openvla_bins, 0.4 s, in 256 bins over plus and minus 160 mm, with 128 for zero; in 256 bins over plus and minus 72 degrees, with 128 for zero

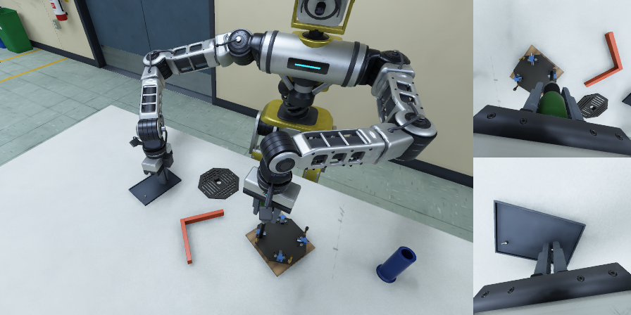R -251 74 851, -1 74 67, 22 -66 72, 6. L 70 135 598, -4 69 72, -88 -37 31, 36. Base. Camera 658, 4 -73 -68

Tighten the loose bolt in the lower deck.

134 118 117 128 128 128 22 128 128 128 128 128 128 61 128 128 128
